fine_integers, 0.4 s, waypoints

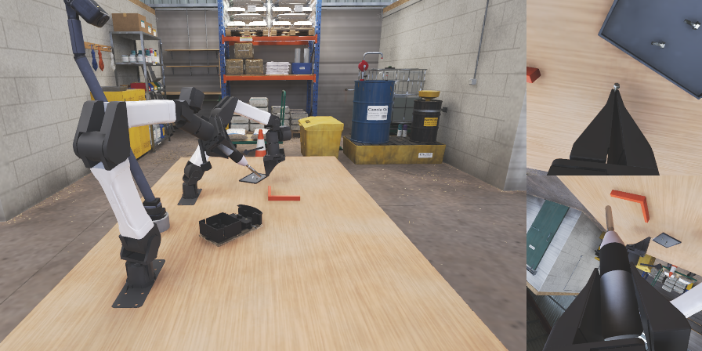R 265 14 256, 58 64 -50, -77 23 -60, 36. L 391 484 44, 11 -13 -99, 13 99 -11, 2. Camera 368 -1014 498, 0 96 -30, 100 -1 -1
26469,1417,25609,-15029,14542,436,3608,39066,48396,4405,1875,30087,-1801,173

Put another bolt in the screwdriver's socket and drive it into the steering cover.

26476,1421,25616,-15029,14542,436,2608,42788,33692,7182,-3052,29578,-6164,0
